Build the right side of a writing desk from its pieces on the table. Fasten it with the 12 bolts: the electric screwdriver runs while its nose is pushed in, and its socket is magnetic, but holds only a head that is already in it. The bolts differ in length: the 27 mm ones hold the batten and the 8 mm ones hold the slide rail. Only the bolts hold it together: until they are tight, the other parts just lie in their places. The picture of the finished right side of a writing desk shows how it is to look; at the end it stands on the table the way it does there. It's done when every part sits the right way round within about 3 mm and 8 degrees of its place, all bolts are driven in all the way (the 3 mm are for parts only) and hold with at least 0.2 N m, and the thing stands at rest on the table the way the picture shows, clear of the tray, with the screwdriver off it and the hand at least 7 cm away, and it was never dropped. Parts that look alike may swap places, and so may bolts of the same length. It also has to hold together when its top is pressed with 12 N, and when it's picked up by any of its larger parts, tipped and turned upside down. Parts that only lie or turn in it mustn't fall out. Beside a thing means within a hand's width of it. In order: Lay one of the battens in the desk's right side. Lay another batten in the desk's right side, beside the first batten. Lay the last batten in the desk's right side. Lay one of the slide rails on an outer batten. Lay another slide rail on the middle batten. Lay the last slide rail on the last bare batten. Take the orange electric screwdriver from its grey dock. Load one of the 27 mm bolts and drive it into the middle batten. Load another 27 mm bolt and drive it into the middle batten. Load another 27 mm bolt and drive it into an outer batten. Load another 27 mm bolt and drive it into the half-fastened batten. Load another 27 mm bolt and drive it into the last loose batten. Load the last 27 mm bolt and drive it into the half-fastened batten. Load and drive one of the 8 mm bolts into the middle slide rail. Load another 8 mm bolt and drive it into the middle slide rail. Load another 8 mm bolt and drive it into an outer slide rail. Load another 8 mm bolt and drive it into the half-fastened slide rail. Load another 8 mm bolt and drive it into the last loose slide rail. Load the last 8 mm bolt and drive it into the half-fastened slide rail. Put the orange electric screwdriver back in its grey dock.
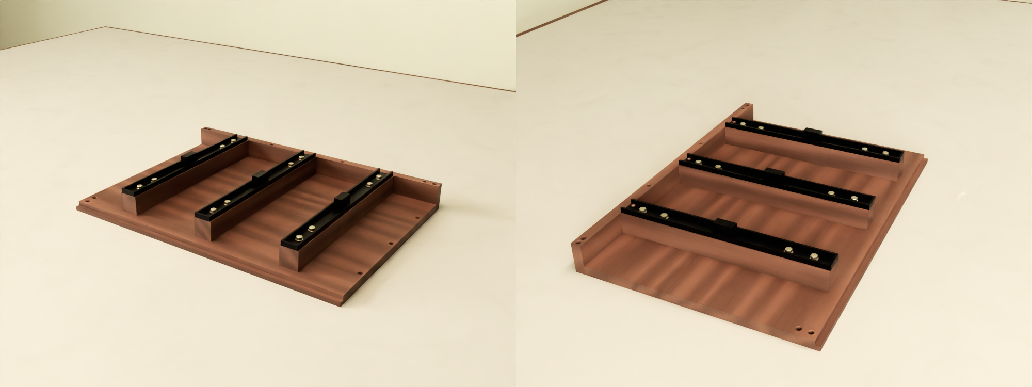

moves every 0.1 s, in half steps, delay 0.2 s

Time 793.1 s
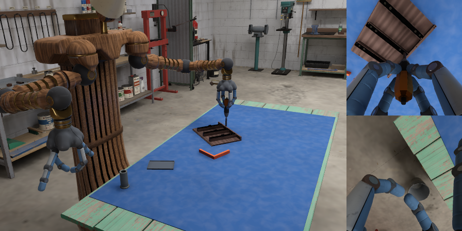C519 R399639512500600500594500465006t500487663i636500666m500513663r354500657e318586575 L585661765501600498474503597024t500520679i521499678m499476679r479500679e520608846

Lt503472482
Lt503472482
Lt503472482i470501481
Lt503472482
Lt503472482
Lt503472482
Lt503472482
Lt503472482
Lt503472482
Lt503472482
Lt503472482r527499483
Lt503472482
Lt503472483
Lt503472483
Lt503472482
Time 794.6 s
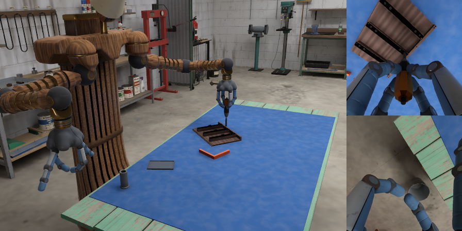C519 R399639512500600500594500465006t500487663i636500666m500513663r354500657e318586575 L585661765501600498474503597024t500520679i521500678m500476679r479499678e520608846

Lt503472482
Lt503472482
Lt503472482
Lt503472482
Lt503472482r527500483
Lt503472482
Lt503472482
Lt503472482
Lt503472482
Lt503472482
Lt503472482
Lt503472482
Lt503472482
Lt503472482
Lt503472482
Lt503472482
Lt503472482
Lt503472482
Lt503472482
Lt503472482
Lt503472482
Lt503472482
Lt503472482
Lt503472482
Lt503472482
Lt503472482
Lt503472482
Lt503472482
Lt503472482
Lt503472482
Lt503472482
Lt503472482
Lt503472482
Lt503472482
Lt503472482
Lt503472482
Lt503472482
Lt503472482
Lt503472482
Lt503472482
Lt503472482
Lt503472482
Lt503472482
Lt503472482
Lt503472482
Lt503472482
Lt503472482
Lt503472482
Lt503472482r528500482
Lt503472482
Lt503472482m502538473
Lt503472482
Lt503472482
Lt503472483i471501482
Lt503472483
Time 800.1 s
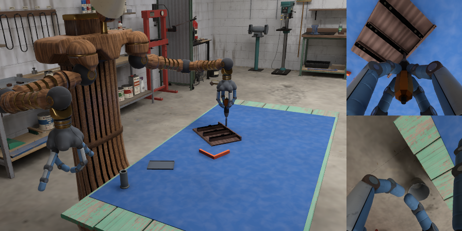C519 R399639512500600500594500465006t500487663i636500666m500513663r354500657e318586575 L585661765501600498474503597024t500521679i521500678m500476679r479500678e520608846

Lt503472482
Lt503472482i470500481m501538474
Lt503472482
Lt503472482
Lt503472482
Lt503472482
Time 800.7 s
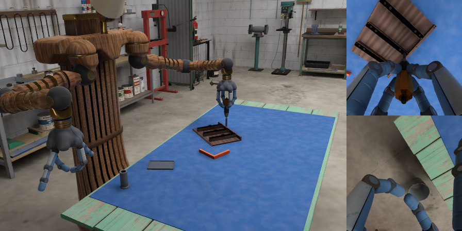C519 R399639512500600500594500465006t500487663i636500666m500513663r354500657e318586575 L585661765501600498474503597025t500521679i521500678m500477679r479500678e520608846

Lt503472482
Lt503472482
Lt503472482
Lt503472482
Lt503472482
Lt503472482
Lt503472482r527500483
Lt503472482
Lt503472482
Lt503472482
Lt503472482
Lt503472482
Lt503472482
Lt503472482
Lt503472482
Lt503472482
Lt503472482
Lt503472482
Lt503472482
Lt503472482
Lt503472482
Lt503472482
Lt503472482r527501483
Lt503472482
Lt503472482
Lt503472482m501538474
Lt503472482
Lt503472482i470500481
Lt503472482
Lt503472482
Lt503472482
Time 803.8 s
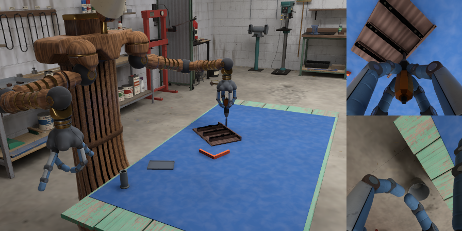C519 R399639512500600500594500465006t500487663i636500666m500513663r354500657e318586575 L585661765501600498474503597025t500521679i521500678m500477679r479500678e520608846

Lt503472482
Lt503472482
Lt503472482
Lt503472482
Lt503472482
Lt503472482r527500483
Lt503472482
Lt503472482
Lt503472482
Lt503472482
Lt503472482
Lt503472482
Lt503472482
Lt503472482
Lt503472482
Lt503472482
Lt503472482
Lt503472482
Lt503472482
L497494500t503472482
L490484493t503472482
L478478482t503472482e509478498
L463482466t503472482e514458501
L451488450t503472482e517468492
L440494435t503472482
L436498431t503472482e522506471
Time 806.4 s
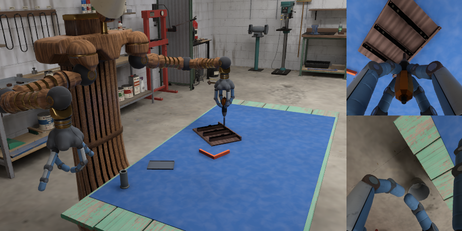C519 R399639512500600500594500465006t500487663i636500666m500513663r354500657e318586575 L579658759501600498474502597024t500521679i521500678m500477679r479500678e521603847

L436500431t503472482
L436496431t503472482
L433496431t503472482e529506460
L435496432t503472482
L435494435497502500500t503472482e531488457
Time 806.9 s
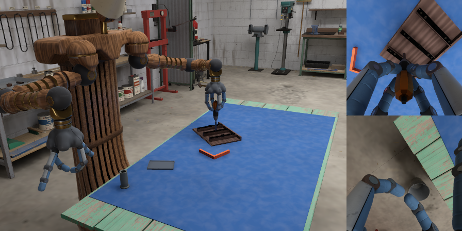C519 R399639512500600500594500465006t500487663i636500666m500513663r354500657e318586575 L562658739501600498474502597024t500521679i521500678m500477679r479500678e527604839

L437496438t503472482e534462460
L441496445t503472482
L451496453t503472482e526492457
L466498466t503472482
L481498482t503472482
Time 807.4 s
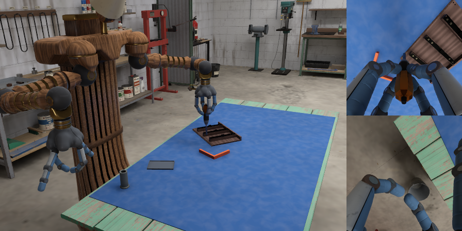C519 R399639512500600500594500465006t500487663i636500666m500513663r354500657e318586575 L545657721502600497475503597024t500521679i521500678m500477679r479500678e536600828

L492498494t503472482
Lt503472482
Lt503472482
Lt503472482
Lt503472482
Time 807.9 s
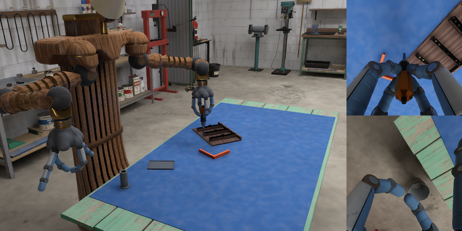C519 R399639512500600500594500465006t500487663i636500666m500513663r354500657e318587575 L541658717501600497475503597024t500521679i521500678m500477679r479500678e538600823

Lt503472482
Lt503472482
Lt503472482
Lt503472482
Lt503472482
Lt503472482
Lt503472482
Lt503472482
Lt503472482
Lt503472482r527499483
Lt503472482
Lt503472482
Lt503472482
Lt503472482
Lt503472482r527500483
Lt503472482
Lt503472482
Lt503472482
Lt503472482
Lt503472482
Lt503472482
Lt503472482
Lt503472482
Lt503472482
Lt503472482
Lt503472482
Lt503472482i470500480m501537475
Lt503472482
Lt503472482
Lt503472482
Lt503472482
Lt503472482
Lt503472482
Lt503472482
Lt503472482
Lt503472482
Lt503472482
Lt503472482
Lt503472482
Lt503472482
Lt503472482
Lt503472482
Lt503472482
Lt503472482
Lt503472482
Lt503472482
Lt503472482
Lt503472482
Lt503472482
Lt503472482
Lt503472482
Lt503472482
Lt503472482
Lt503472482
Lt503472482
Lt503472482
Lt503472482
Lt503472482
Lt503472482
Lt503472482
Lt503472482
Lt503472482
Lt503472482
Lt503472482
Lt503472482
Lt503472482
Lt503472482
Lt503472482
Lt503472482
Lt503472482
Lt503472482
Lt503472482
Lt503472482
Lt503472482
Lt503472482
Lt503472482
Lt503472482
Lt503472482
Lt503472482
Lt503472482
Lt503472482
L498484504t503472482
L496470504t503472482
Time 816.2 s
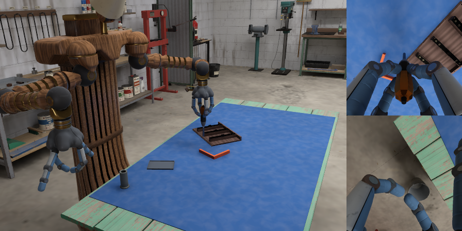C519 R399639512500600500594500465006t500487663i636500666m500513663r354500657e318587575 L541658717501600497475503597024t500521679i521500678m500477679r479500678e538600823

L481456488t503472482
L463448466t503472482
L446458444t503472482e532474432
L432480432t503472482
L425492428t503472482
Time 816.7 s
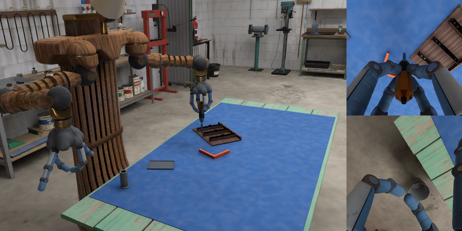C519 R399639512500600500594500465006t500487663i636500666m500513663r354500657e318587575 L537649713501600497475503597024t500521679i521500678m500477679r479500678e541596818

L424494426t503472482e528494398
L425490425t503472482
L427490423t503472482
L430492424t503472482e512492389
L432492426t503472482
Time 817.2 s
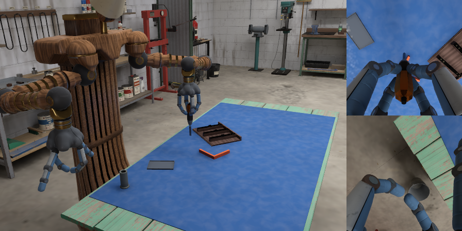C519 R399639512500600500594500465006t500487663i636500666m500513663r354500657e318586575 L517646692502600498475503597024t500521679i521500678m500477679r479500678e549593791

L428490428t503472482
L424488426t503472482e492492385
L425488425t503472482
L429490426t503472482
L429490426t503472482i470499481e475488393
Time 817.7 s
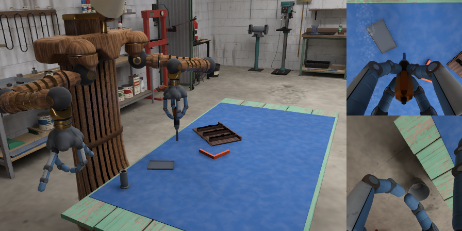C519 R399639512500600500594500465006t500487663i636500666m500513663r354500657e317586576 L497644671501600498475502597024t500520679i521500678m500477679r479500678e550590760

L428488425t503472482r528500483
L425488425t503472482
L424490423t503472482e455490395
L427492423t503472482
L429492424t503472482
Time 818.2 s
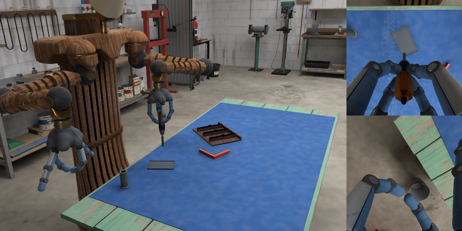C519 R399639512500600500594500465006t500487663i636500666m500513663r354500657e317586576 L477642649501600498475502597024t500520679i521500678m500476679r479500678e542587729

L429490426t503472482e443488411
L426490429t503472482
L426490429t503472482
L428492428t503472482e430490424
L426494429t503472482
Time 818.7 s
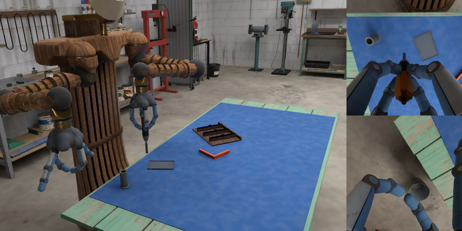C519 R399639512500600500594500465006t500487663i636500666m500513663r354500657e317587575 L456641627501600498475502597024t500520679i521500678m500476679r479500678e527584703

L426494432t503472482e423490432
L432502438t503472482
L440508444t503472482
L462520464t503472482
L485526487t503472482e481510488
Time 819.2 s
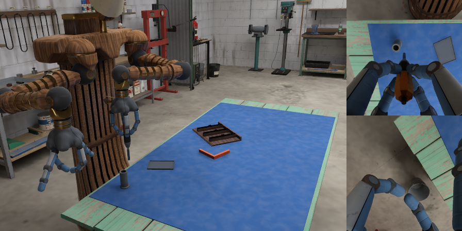C519 R399639512500600500594500465006t500487663i636500666m500513663r354500657e317585576 L438640608501600498475502597024t500520679i521500678m500476679r479500678e506582683

L499518501t503472482
L501504504t503472482
Lt503472482r528499482
L500496503t503472482
Lt503472482
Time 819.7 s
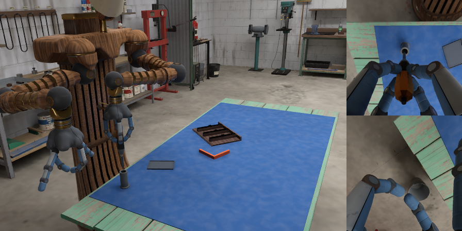C519 R399639512500600500594500465006t500487663i636500666m500513663r354500657e317585576 L431645601501600497475503597024t500520679i521500678m500476679r479500678e501584680

Lt503472482
Lt503472482
Lt503472482r528500482
Lt503472482
Lt503472482
Lt503472482
Lt503472482
Lt503472482
Lt503472482
Lt503472482
Lt503473482m500537475
Lt503473482
Lt503473482
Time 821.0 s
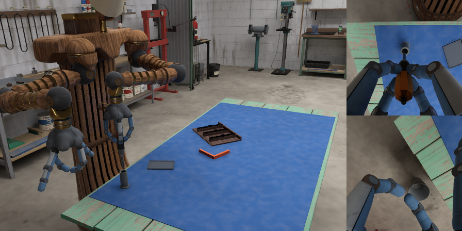C519 R399639512500600500594500465006t500487663i636500666m500513663r354500657e317585576 L431645601501600497475503597024t500520679i521500678m500476679r479499678e501584680

L500502503500498500500t503473482
L501514504t503473482
L501528504t503473482
L501538504501500501500t503473483
L501546504t503473483
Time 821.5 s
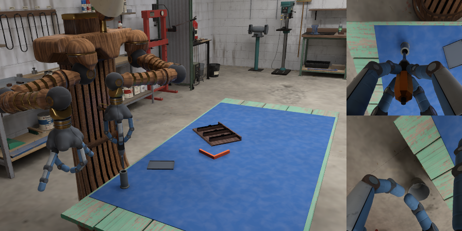C519 R399639512500600500594500465006t500487663i636500666m500513663r354500657e317585576 L431646601501600497474503597024t500520679i521500678m500476679r479500678e501585680

L501552504t503473483e493526498
L500552503t503473483
L500552503t503473483r528499482
L500542503t503473483
L498528504t503473483
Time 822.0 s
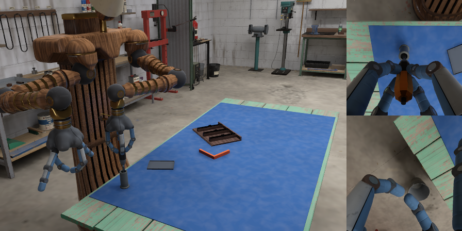C519 R399639512500600500594500465006t500487663i636500666m500513663r354500657e317585576 L431661601500600498474502597024t500520679i521500678m500476679r479500678e501593681

L498518504t503473483m501538475
L498514504t503473483e493502495
L498508504t503473483
Lt503473483
Lt503473483
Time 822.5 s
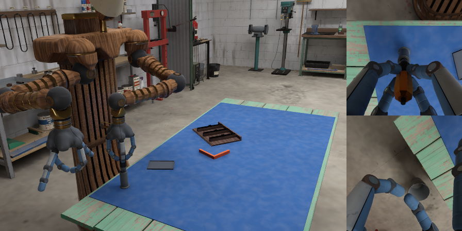C519 R399639512500600500594500465006t500487663i636500666m500513663r354500657e317585576 L431670601500600498474502597024t500520679i521500678m500476679r479499678e500598681

Lt503473483
Lt503473483
Lt503473483m500538474
Lt503473483
L500498503t503473483
L500500503501500499500t503473483r529500482
L500504503t502483490i481500489m500524486r518500490
Lt500497499i497500499m500505499r503500499
L498500504t500501500i501500500m500499500r499500500
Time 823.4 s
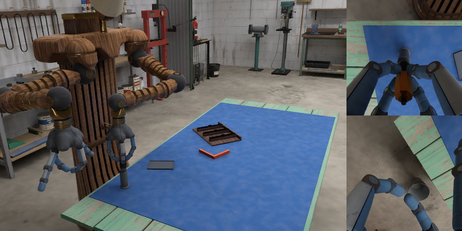C519 R399639512500600500594500465006t500487663i636500666m500513663r354500657e317585576 L431671601500600498474502597024t500520679i521500678m500476679r479499678e500598681

Lt500501500i501500500m500499500r499500500
Lt500501499i501500499m500499499r499500499
Lt500502499i502500499m500498499r498500499
Lt500508499i507500500m500494499r493500499
Lt500513500i513500500m500488499r488500500
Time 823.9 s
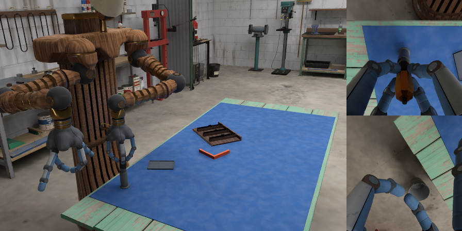C519 R399639512500600500594500465006t500487663i636500666m500513663r354500657e317585576 L431672601501600499474502597029t500522680i523500679m500474680r476499679e500598681

Lt500515500i515500501m500487500r486501501
Li510500501m500492500
Lt500504500
Lt500501500r498500500
hold
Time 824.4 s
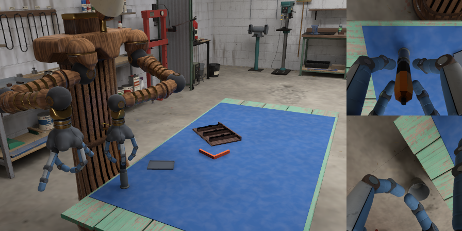C519 R399639512500600500594500465006t500487663i636500666m500513663r354500657e317585576 L431672601501600499474501597059t500539679i538500679m500461679r462500679e500598681

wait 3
L500494503
L501482501
L500468500
L500452500
L500436503e500466494
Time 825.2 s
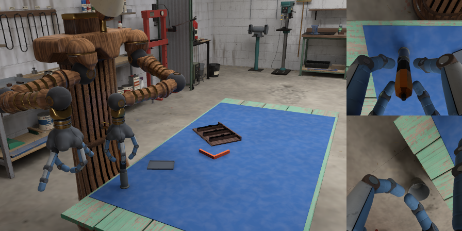C519 R399639512500600500594500465006t500487663i636500666m500513663r354500657e317585576 L431669601501600499474501597060t500540679i539500679m500460679r460500679e500597681

L500416506
L498404504
L497410503e495452491
L497428503500500500500
L499450501
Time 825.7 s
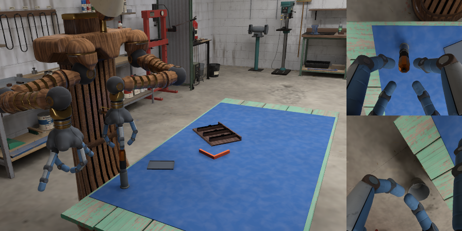C519 R399639512500600500594500465006t500487663i636500666m500513663r354500657e317585576 L431648601501600498474502597060t500540679i539500679m500460679r460500679e501588680

L499470501
hold
hold
hold
L500498503
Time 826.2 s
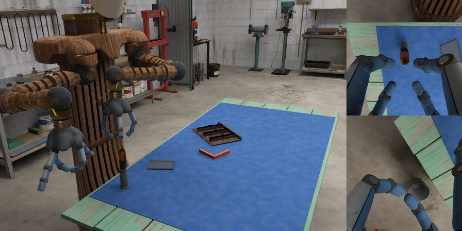C519 R399639512500600500594500465006t500487663i636500666m500513663r354500657e317586576 L431639601501600498474502597060t500540679i539500679m500460679r460500679e500581679

hold
hold
hold
hold
hold
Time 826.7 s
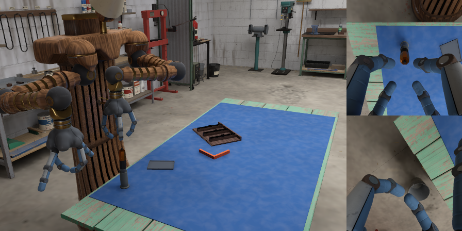C519 R399639512500600500594500465006t500487663i636500666m500513663r354500657e317586576 L431639601501600498474502597060t500540679i539500679m500460679r460500679e500581679

hold
hold
hold
hold
hold
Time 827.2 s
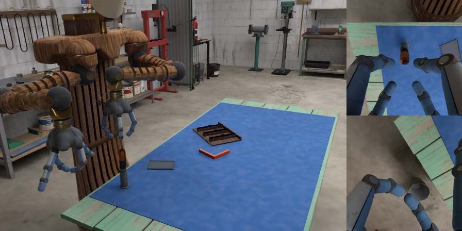C519 R399639512500600500594500465006t500487663i636500666m500513663r354500657e317586576 L431639601501600498474502597060t500540679i539500679m500460679r460500679e500581679

done
